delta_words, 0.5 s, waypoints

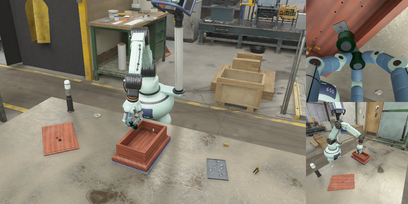R -103 750 1235, -8 99 14, -97 -11 21, 16, tips 0 -17 146, 15 8 146, -13 7 145. Base. Camera 907, 1 45 89, 100 -2 0

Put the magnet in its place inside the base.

R right 20 down 21 near 68 ccw 23 tipleft 2 close 15t501515493i482486489m515494492
